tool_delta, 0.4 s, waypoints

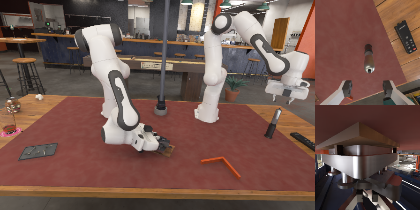R 24 517 737, 86 27 43, -45 -2 89, 15. L 776 340 915, 0 100 1, 88 0 -48, 55. Camera 597, 3 41 91, 100 -6 0

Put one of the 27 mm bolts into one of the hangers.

R494502456 L500500500
